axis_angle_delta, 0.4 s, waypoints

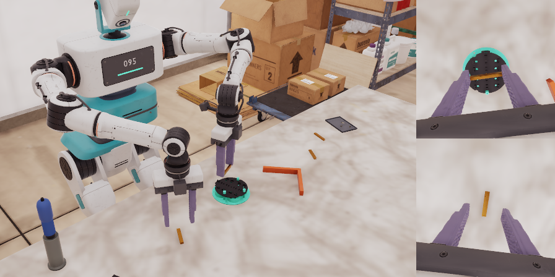R 588 -156 66, -1 1 -100, 49 87 1, 60. L 518 92 98, -3 2 -100, -37 93 3, 60. Base. Camera 1354 -753 911, -63 58 -51, 67 74 1

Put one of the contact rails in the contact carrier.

right position: 0.0 0.0 -0.3; rotation: -0.92 -0.40 -0.06 0.7
left position: 0.5 0.6 -2.5; rotation: 0.52 -0.01 -0.86 6.7; gripper: 5.3
